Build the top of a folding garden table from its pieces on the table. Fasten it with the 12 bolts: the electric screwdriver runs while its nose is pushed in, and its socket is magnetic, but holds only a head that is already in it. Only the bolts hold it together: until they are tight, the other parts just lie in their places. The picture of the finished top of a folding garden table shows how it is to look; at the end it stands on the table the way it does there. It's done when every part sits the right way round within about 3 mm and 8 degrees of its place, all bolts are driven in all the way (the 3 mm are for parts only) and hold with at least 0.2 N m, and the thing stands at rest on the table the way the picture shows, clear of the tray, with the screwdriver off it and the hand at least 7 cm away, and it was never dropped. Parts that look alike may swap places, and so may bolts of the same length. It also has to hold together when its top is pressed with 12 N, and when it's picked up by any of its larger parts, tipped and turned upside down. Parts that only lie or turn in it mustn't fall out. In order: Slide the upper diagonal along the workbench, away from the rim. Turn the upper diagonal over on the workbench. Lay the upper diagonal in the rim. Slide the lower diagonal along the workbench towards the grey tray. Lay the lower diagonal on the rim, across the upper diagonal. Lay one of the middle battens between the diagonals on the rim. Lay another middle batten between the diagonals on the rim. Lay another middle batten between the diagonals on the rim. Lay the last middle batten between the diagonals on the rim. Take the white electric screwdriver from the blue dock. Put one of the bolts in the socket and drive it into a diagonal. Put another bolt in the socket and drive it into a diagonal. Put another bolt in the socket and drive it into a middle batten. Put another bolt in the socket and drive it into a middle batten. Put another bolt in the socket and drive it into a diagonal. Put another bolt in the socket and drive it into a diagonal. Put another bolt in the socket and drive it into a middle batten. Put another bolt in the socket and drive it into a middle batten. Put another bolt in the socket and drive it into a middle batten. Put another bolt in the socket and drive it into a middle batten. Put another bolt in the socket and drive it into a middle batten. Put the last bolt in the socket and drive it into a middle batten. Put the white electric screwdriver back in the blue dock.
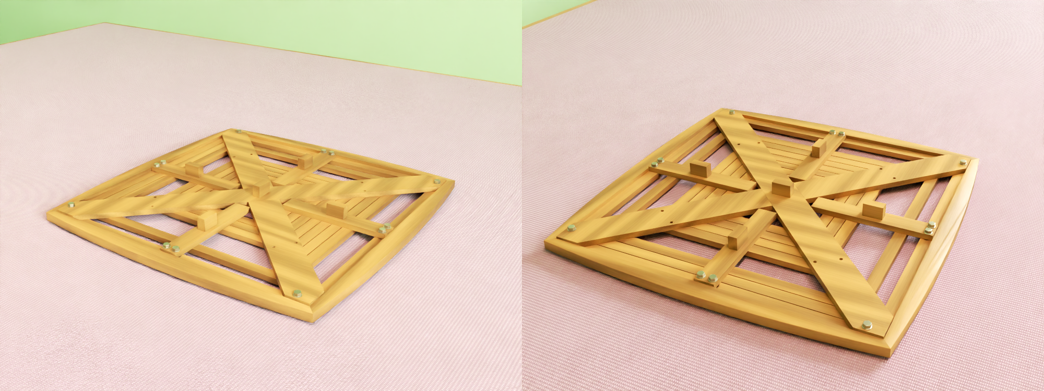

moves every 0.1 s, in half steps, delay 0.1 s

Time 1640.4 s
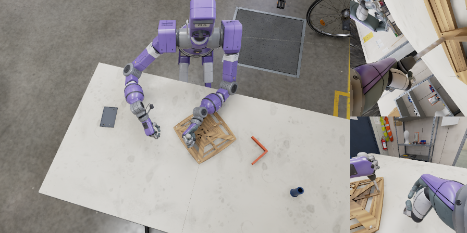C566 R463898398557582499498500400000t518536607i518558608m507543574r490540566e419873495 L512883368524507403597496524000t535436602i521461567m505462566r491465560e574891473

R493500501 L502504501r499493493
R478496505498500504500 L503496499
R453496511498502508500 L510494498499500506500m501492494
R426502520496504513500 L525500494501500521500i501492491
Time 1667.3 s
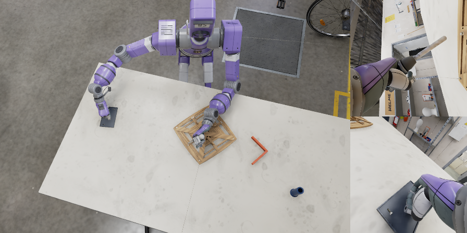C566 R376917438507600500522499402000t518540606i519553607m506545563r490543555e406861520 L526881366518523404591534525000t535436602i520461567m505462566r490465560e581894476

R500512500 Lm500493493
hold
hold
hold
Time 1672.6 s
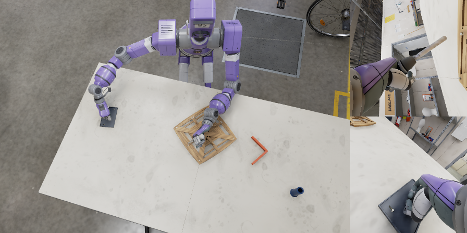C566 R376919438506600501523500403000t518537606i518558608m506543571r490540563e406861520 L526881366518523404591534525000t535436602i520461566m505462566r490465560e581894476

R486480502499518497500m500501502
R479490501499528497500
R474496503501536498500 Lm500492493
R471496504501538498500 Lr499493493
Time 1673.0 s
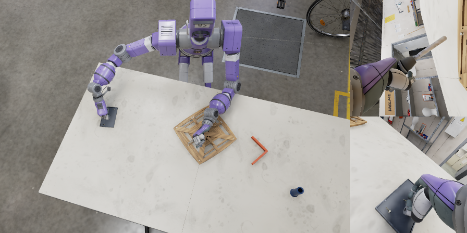C566 R373916439508600500508500400000t518536606i518558608m506544574r490540566e405860523 L526881366518522404591534525000t535436602i520462566m505462566r490465560e581894476

R471496504498538499500
R470496503498540499500e497486516
R472496502499538497500 Lm501492494
R471496501501538498500
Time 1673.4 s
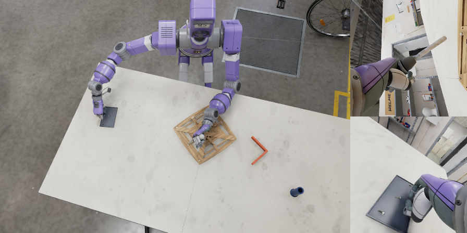C566 R367915439509600497480499402000t518536606i518558608m506544574r490540566e404857526 L526880366518522404591534525000t535436602i520462566m505462566r490465560e581893477

R472498502500538500500
R472494502498540499500 Li501492491r500492494
R473494505498538499500
R471496504498540499500
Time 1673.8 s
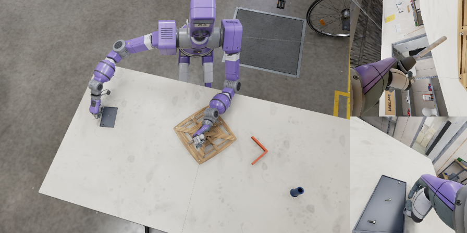C566 R361914440509599494454499411000t518536606i518558608m506544574r490540566e404855527 L526881366518523404591534525000t535436602i520462566m506462566r490465560e581893477

R471496504498538499500
R471494504498538499500
R471496504499540497500 Lm499492494
R472496502499540497500
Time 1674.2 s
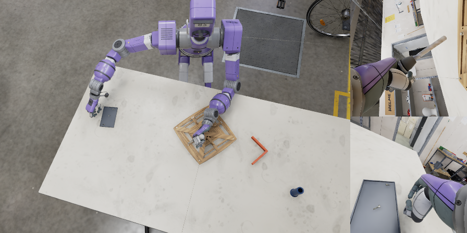C566 R355913440508599491431499427000t518536606i518558608m506544574r490540566e403854527 L526881366518522404591534525000t535436602i520462566m506462566r491465560e581893477

R472496502498540499500
R472496502500538500500
R472496502498538499500
R472494502498540499500 Lr499492494
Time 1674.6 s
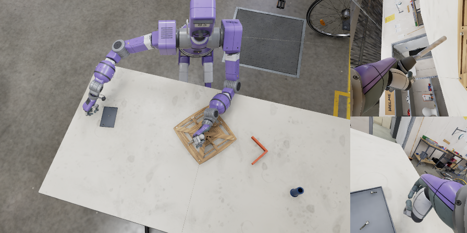C566 R349913441507599488414500449000t518536606i518558608m506544574r490540566e403854524 L526881366518522404591534525000t535436602i520462567m505462566r491465560e581893477

R471494504498540499500
R474494503499538502500
R474498503499538502500 Lm500493493
R474498503498538499500
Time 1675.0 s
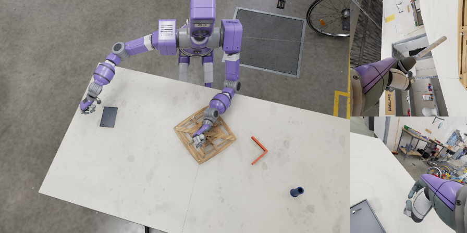C566 R343911441503599485403499475000t518536606i518558608m506544574r490540566e404855519 L526881366518523404591534525000t535436602i520462567m505462566r490465560e581893477

R474496503498540499500
R474496503497540501500
R477496502499540502500
R488498501500536500500
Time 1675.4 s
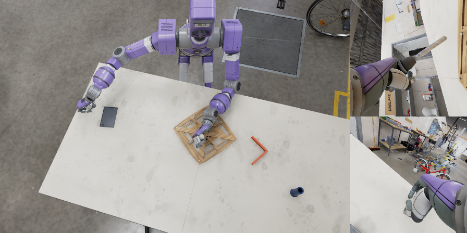C566 R338911442499599483400499504000t518536606i518558608m506544574r490541566e406857511 L526881366518523404591534525000t535436602i520462566m505462566r490465560e581893477

R521500501497534501500
R554506503497534501500
R573508504499532502500e500514518
R581508503500530500500
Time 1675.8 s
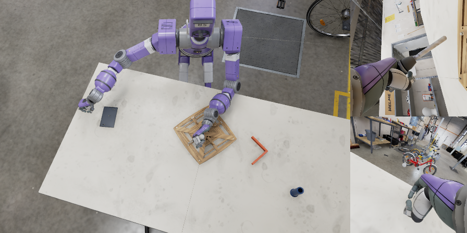C566 R343911442494598482404499529000t518536606i518558608m506544574r490541566e407860511 L526881366518522404591534525000t535436602i520462566m505462566r490465560e581893477

R582508504500530500500
R584508500498532499500
R584512500498532499500
R582512499501530498500 Lm501492494
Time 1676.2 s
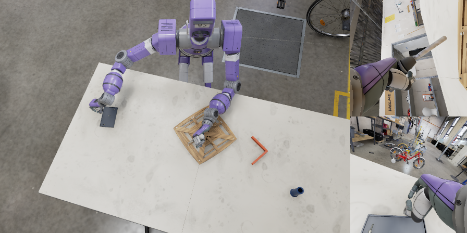C566 R358912442490598483412499547000t518536606i518558608m506544574r490541566e408864511 L526880366518522404591534525000t535436602i520462566m505463566r490465560e581893476

R584512500501530498500
R582510499500530500500 Li501492492
R571508500500526500500e521524479
R555506502500520500500
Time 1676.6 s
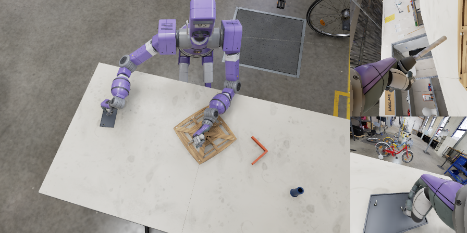C566 R377915442485598485426499567000t518536606i518558608m506544574r490541566e414872507 L526881366518522404591534525000t535436602i520461567m506462566r490465560e581893476

R530504501501512498500 Li501492491
Lm499492494
R500500500
hold
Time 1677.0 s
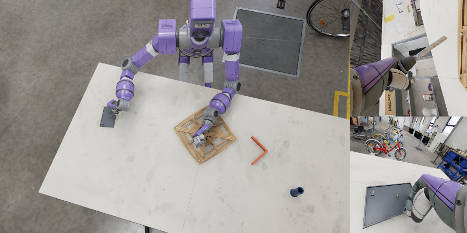C566 R382915443485598486431499572000t518536606i518558608m506544574r490541566e415874505 L526881366518523404591534525000t535436602i520461567m505462567r490465560e581893477

hold
Lm500493493
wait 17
Li500492490
hold
hold
hold
hold
hold
Li501492491
hold
hold
hold
hold
hold
hold
hold
Li501492491
Lr499493493
hold
hold
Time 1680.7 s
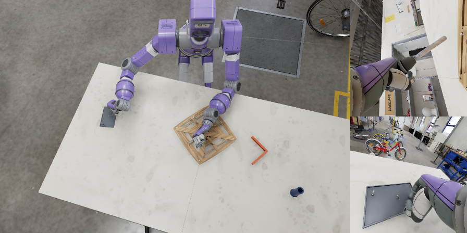C566 R382915443485598486431499572000t518536606i518558608m506544574r490541566e415874505 L526881366518522404591534525000t535436602i520461567m505462566r490465560e581893477

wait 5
Lr500492494
hold
hold
hold
hold
Lm501492494
hold
hold
Lm500492494
Li501492491r499492494
hold
hold
Lm499492494
R498500499t500498500i500501500
R484506492498496499500
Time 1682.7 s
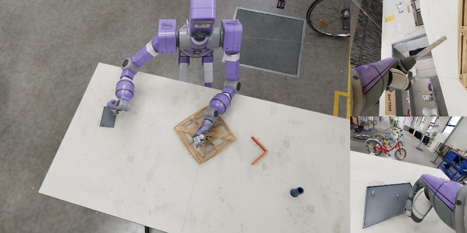C566 R382915443485598486431499572000t518536606i518558608m506544574r490541566e415874505 L526881366518522404591534525000t535436602i520461567m505462567r490465560e581893477

R469512485498490499500
R468518483499490502500
R478520485499492502500
R490518493
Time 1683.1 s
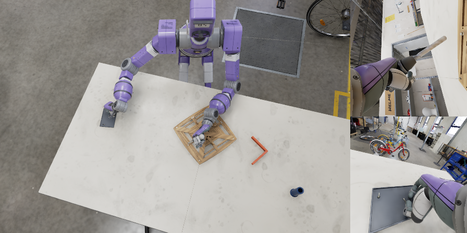C566 R376919439486598485427500568002t518535606i518559608m506544574r490541566e415873503 L526881366518523404591534525000t535436602i520461567m505462567r490465560e581893477

R496514498
hold
Rt500500501
hold
Lm500493493
hold
